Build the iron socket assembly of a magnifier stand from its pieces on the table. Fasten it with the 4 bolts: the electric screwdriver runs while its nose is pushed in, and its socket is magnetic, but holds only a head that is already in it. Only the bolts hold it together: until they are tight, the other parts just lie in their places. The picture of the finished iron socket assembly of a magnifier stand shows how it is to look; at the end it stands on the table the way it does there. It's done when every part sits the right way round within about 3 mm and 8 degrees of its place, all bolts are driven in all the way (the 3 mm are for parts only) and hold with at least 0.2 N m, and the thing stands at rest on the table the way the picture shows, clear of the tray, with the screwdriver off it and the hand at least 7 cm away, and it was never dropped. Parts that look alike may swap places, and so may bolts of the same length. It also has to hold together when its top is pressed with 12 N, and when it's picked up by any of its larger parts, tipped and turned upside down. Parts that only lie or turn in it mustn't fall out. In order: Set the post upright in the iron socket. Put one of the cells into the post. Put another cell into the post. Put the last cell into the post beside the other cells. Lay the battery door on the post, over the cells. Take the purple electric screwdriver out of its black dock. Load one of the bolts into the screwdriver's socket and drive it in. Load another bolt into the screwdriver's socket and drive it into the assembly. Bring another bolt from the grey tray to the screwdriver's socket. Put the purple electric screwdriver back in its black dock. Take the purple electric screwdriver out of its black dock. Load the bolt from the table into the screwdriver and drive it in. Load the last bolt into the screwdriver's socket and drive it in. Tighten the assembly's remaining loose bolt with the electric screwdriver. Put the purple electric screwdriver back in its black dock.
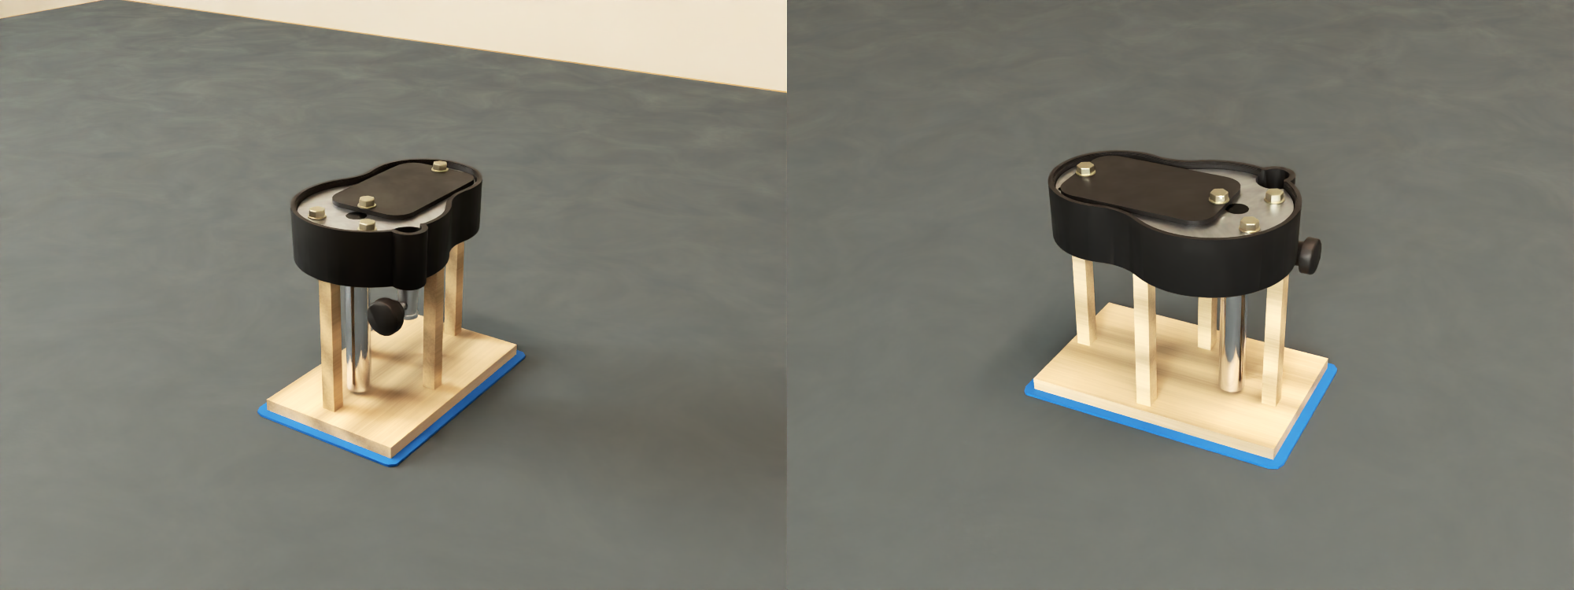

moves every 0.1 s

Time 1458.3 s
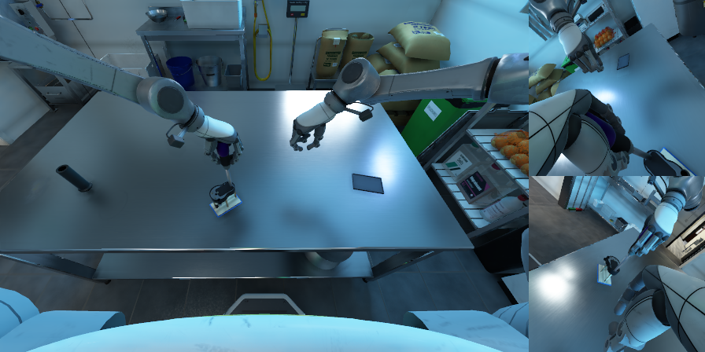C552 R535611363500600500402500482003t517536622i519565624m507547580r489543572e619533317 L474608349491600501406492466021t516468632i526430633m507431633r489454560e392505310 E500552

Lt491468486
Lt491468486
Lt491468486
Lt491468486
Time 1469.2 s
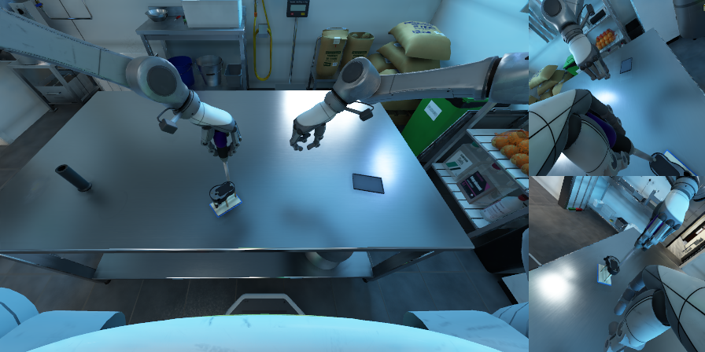C552 R535610363500600500402500482003t517536622i519565624m507547580r489543572e619533316 L474599349491600501406492466020t516468633i525431635m507432634r489454560e390501306 E500552

L497498496t493463484
L494499493t493463484
L490499491t493463484
L486499489501500499500t493463484
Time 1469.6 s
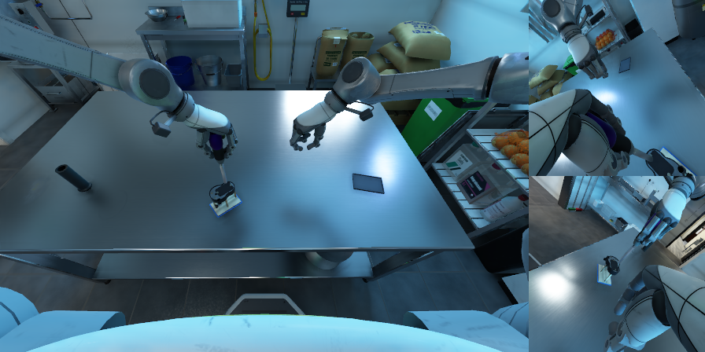C552 R535610363500600500402500482003t517536622i519565624m507547580r489543572e619533316 L471599346492600502406493466020t516468633i525431635m507432634r489454560e387501304 E500552

L484498488t493463484
L484498486t493463484
L487498488500501499500t493463484
L491499491t493463484
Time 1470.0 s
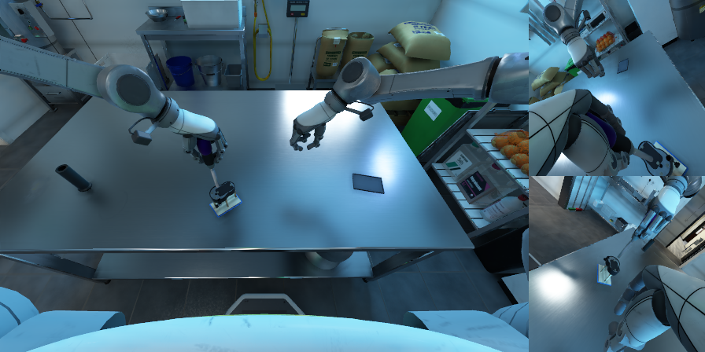C552 R535610363500600500402500482003t517536622i519565624m507547580r489543572e619533317 L464599342494600503406495466020t516468633i525431635m507432634r489454560e380503297 E500552

L495499495500500500500t493463484
Lt493463484
Lt493463484
Lt493463484
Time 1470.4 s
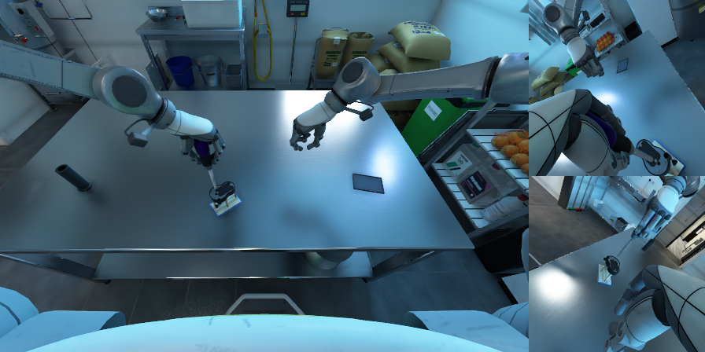C552 R535610363500600500402500482003t517536622i519565624m507547580r489543572e619533316 L464599341493600503406494466020t516468633i525431635m507432634r489454560e379503296 E500552

Lt493463484
Lt493463484
Lt493463484
Lt493463484
Lt493463484
Lt493463484
Lt493463484
Lt493463484
Lt493463484
Lt493463484
Lt493463484
Lt493463484
Lt493463484
Lt493463484
Lt493463484
Lt493463484
Lt493463484
Lt493463484
Lt493463484
Lt493463484
Lt493463484
Lt493463484
Lt493463484
Lt493463484
Lt493463484
Lt493463484
Lt493463484
Lt493463484
Lt493463484
Lt493463484
Lt493463484
Lt493463484
Lt493463484
Lt493463484
Lt493463484
Lt493463484
Lt493463484
Lt493463484
Lt493463484
Lt493463484
Lt493463484
Lt493463484
Lt493463484
Lt493463484
Lt493463484
Lt493463484
Lt493463484
Lt493463484
Lt493463484
Lt493463484
Lt493463484
Lt493463484
Lt493463484
Lt493463484
Lt493463484
Lt493463484
Lt493463484
Lt493463484
Lt493463484
Lt493463484
Lt493463484
Lt493463484i498519493
Lt493463484
Lt493463484
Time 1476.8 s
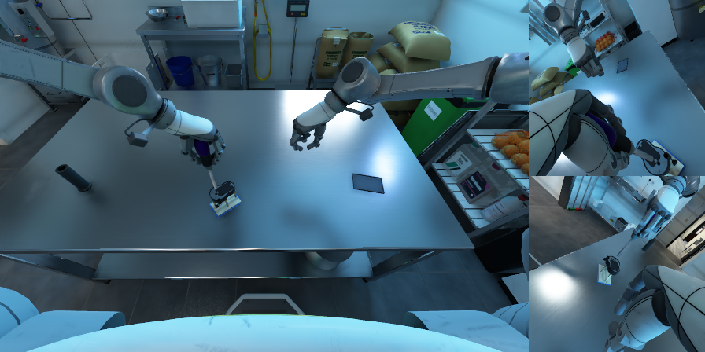C552 R535610363500600500402500482003t517536622i519565624m507547580r489543572e619533316 L464599341493600502406494466020t516468633i527431635m507432634r489454560e379503296 E500552

Lt493463484
Lt493463484
Lt493463484
Lt493463484
Lt493463484
Lt493463484
Lt493463484
Lt493463484
Lt493463484
Lt493463484
Lt493463484
Lt493463484
Lt493463484
Lt493463484
Lt493463484
Lt493463484
Lt493463484
Lt493463484
Lt493463484
Lt493463484
Lt493463484
Lt493463484
Lt493463484
Lt493463484
Lt493463484
Lt493463484
Lt493463484
Lt493463484
Lt493463484
Lt493463484
Lt493463484
Lt493463484i496519493
Lt493463483
Lt493463483
Lt493463483i496520492
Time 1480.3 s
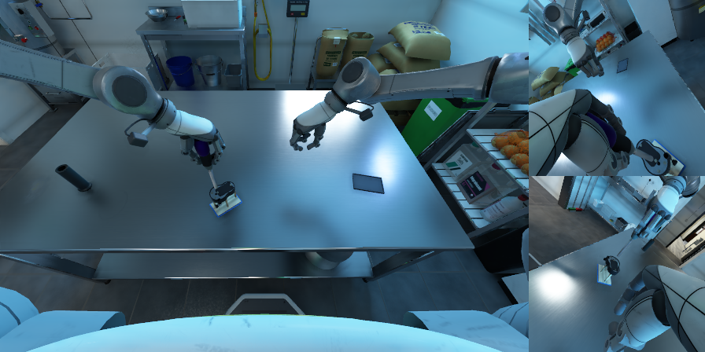C552 R535610363500600500402500482003t517536622i519565624m507547580r489543572e619533316 L464599341493600502406494466020t516468633i526431635m507432634r489454560e379503296 E500552

Lt493463483
Lt493463484
Lt493463484
Lt493463483
Lt493463483
Lt493463483
Lt493463484
Lt493463484m500516493
Lt493463483
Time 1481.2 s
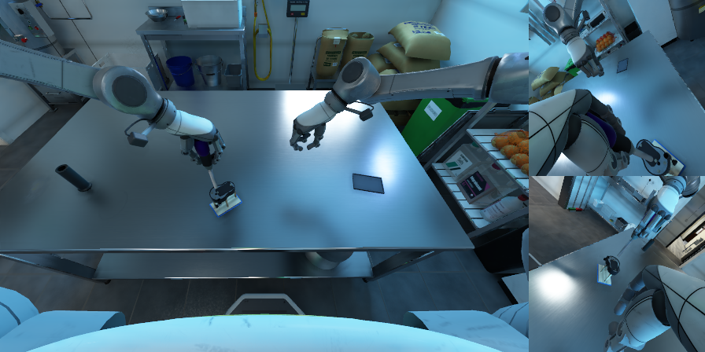C552 R535610363500600500402500482003t517536622i519565624m507547580r489543572e619533316 L464599341493600502406494466020t516468633i525431635m507432634r489454560e379503296 E500552

Lt493463484
Lt493463484m499515493
Lt493463484
Lt493463484
Lt493463484
Lt493463484
Lt493463484
Lt493463484
Lt493463484
Lt493463484i498519493
Lt493463484
Lt493463484
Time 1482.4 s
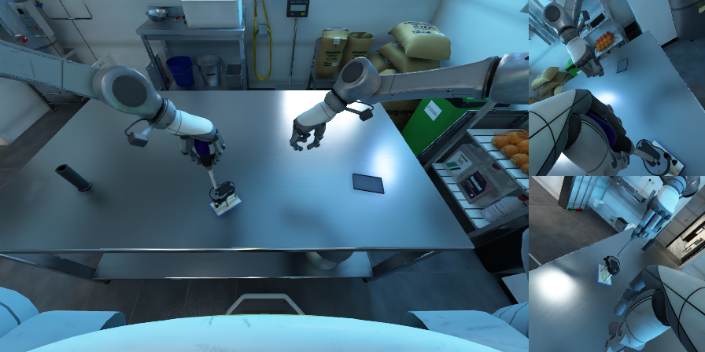C552 R535610363500600500402500482003t517536622i519565624m507547580r489543572e619533316 L464599341493600502406494466020t516468633i526431635m507432634r489454560e379503296 E500552

Lt493463484
Lt493463484
Lt493463484
Lt493463483
Lt493463483
Lt493463483
Lt493463484
Lt493463484
Lt493463483i496519492
Lt493463483
Lt493463483
Lt493463484
Lt493463484
Lt493463484
Lt493463484
Lt493463484
Lt493463484
Lt493463484
Lt493463484
Lt493463484
Lt493463484
Lt493463484
Lt493463484
Lt493463484
Lt493463484
Lt493463484
Lt493463484
Lt493463484
Lt493463484
Lt493463484
Lt493463484
Lt493463484
Lt493463484
Lt493463484
Lt493463484
Lt493463484
Lt493463484
Lt493463484
Lt493463484
Lt493463484
Lt493463483m499516492
Lt493463483
Lt493463484i496519493
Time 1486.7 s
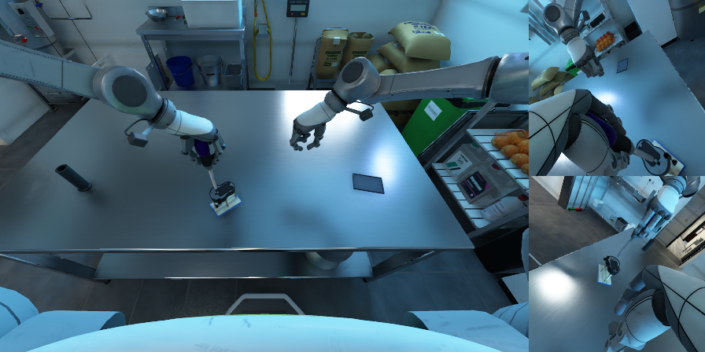C552 R535610363500600500402500482003t517536622i519565624m507547580r489543572e619533316 L464599341493600502406494466020t516468633i526431634m507432634r489454560e379503296 E500552

Lt493463484
Lt493463484i497519493
Lt493463484
Lt493463484
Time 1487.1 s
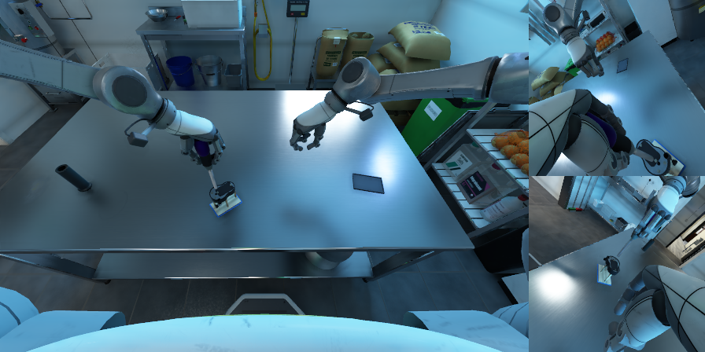C552 R535610363500600500402500482003t517536622i519565624m507547580r489543572e619533316 L464599341493600502406494466020t516468633i526431635m507432634r489454560e379503296 E500552

Lt493463484
Lt493463484
Lt493463484
Lt493463484
Lt493463484
Lt493463484
Lt493463484
L500500498t493463484
L500505498t493463484
L500509497t493463484
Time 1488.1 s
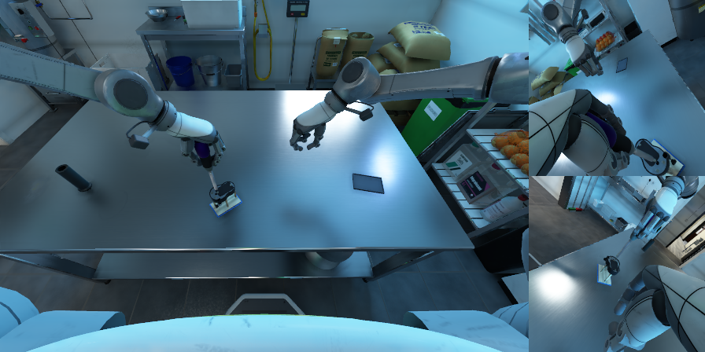C552 R535610363500600500402500482003t517536622i519565624m507547580r489543572e619533317 L463601341493600502406494466020t516468633i526431635m507432634r489454560e379503296 E500552

L500509498t493463484
L500506499t493463484
L500504499t493463484
L500503498t493463484
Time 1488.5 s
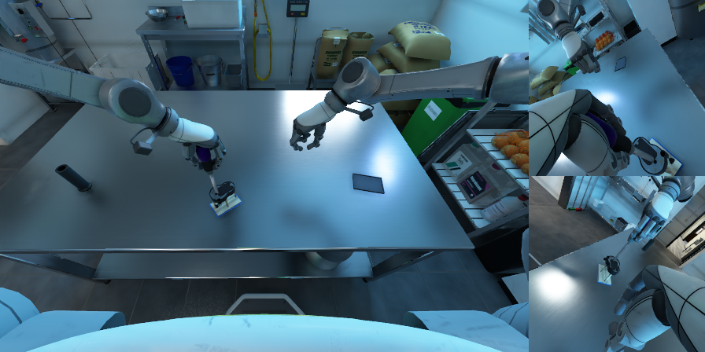C552 R535610363500600500402500482003t517536622i519565624m507547580r489543572e619533316 L463604341493600502406494466020t516468633i526431635m507432634r489454560e380505298 E500552

L500502498t493463484
Lt493463484
L500500499t493463484
L500500499t493463484
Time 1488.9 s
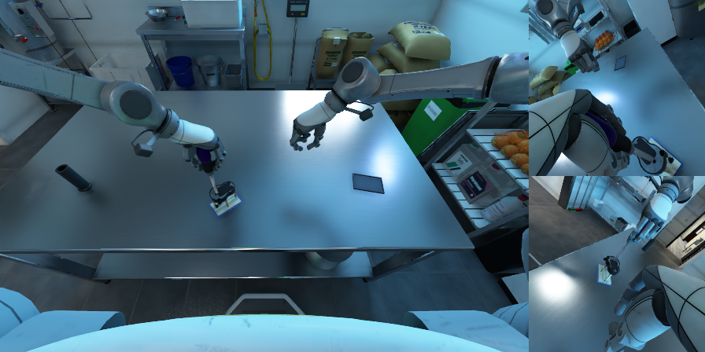C552 R535610363500600500402500482003t517536622i519565624m507547580r489543572e619533316 L463605341493600502406494466020t516468633i526431635m507432634r489454560e380505298 E500552

L500500499t493463484
L500500499t493463484
Lt493463484
Lt493463484
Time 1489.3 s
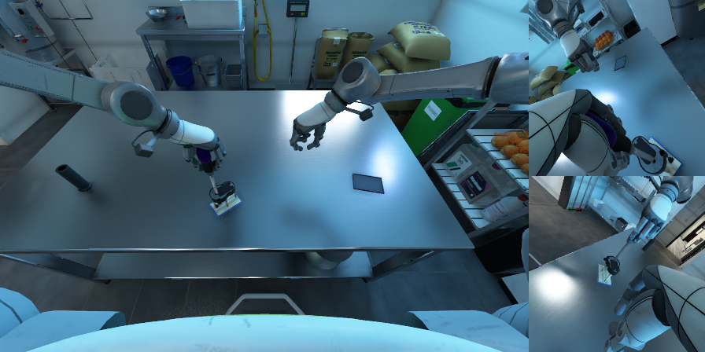C552 R535610363500600500402500482003t517536622i519565624m507547580r489543572e619533317 L463605341493600502406494466020t516468633i526431635m507432634r489454560e380506299 E500552

Lt493463484
Lt493463484
Lt493463484
L500502499t493463484
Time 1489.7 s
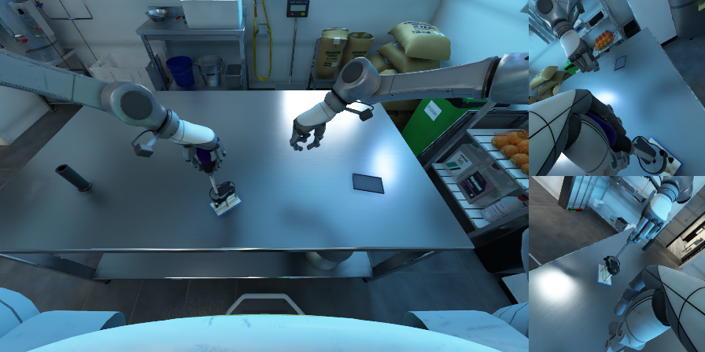C552 R535610363500600500402500482003t517536622i519565624m507547580r489543572e619533317 L463605341493600502406494466020t516468633i526431635m507432634r489454560e380506299 E500552

L500504499t493463484
L500504499t493463484
L500504499t493463484m499515493
Lt493463484
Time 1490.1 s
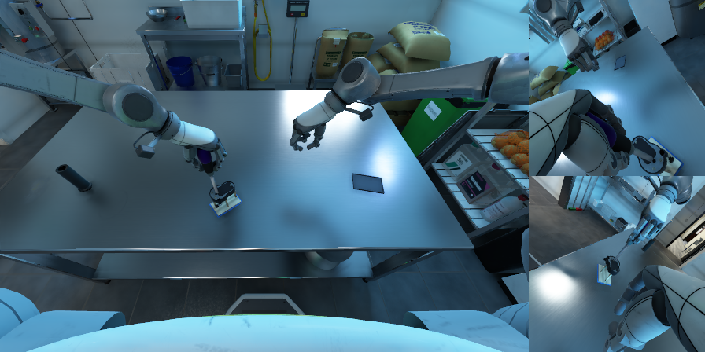C552 R535610363500600500402500482003t517536622i519565624m507547580r489543572e619533317 L463606341493600503406495466020t516468633i526431635m507432634r489454560e380506299 E500552

L500504497t493463484
Lt493463484
L500503499t493463484
L500503499t493463484
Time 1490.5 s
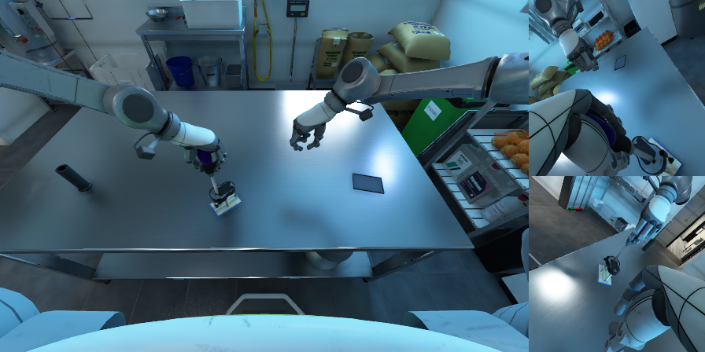C552 R535610363500600500402500482003t517536622i519565624m507547580r489543572e619533317 L463607341493600503406495466020t516468633i526431635m507432634r489454560e380506300 E500552

L499503498t493463484
L499504498t493463484
L500504499t493463484
Lt493463484
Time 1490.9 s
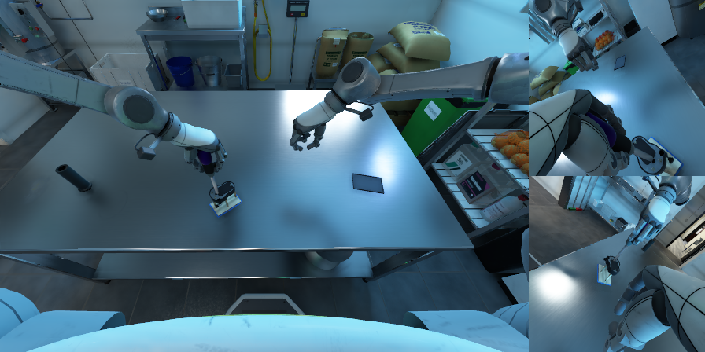C552 R535610363500600500402500482003t517536622i519565624m507547580r489543572e619533317 L463607341493600503406495466020t516468633i526431635m507432634r489454560e380506300 E500552

Lt493463484
L499503498t493463484
L499504498t493463484
Lt493463484
